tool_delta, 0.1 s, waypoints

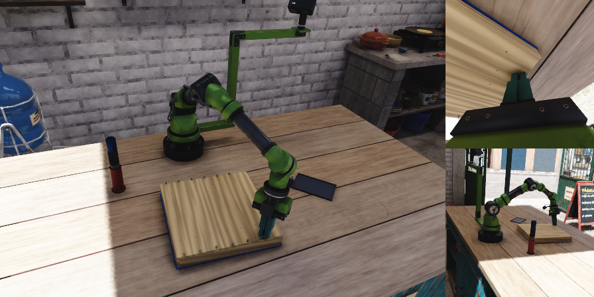R 154 692 636, -11 98 -18, 85 0 -52, 6. Camera 751, 3 55 84, 100 -5 0

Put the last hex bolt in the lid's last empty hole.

R500500500500500500515
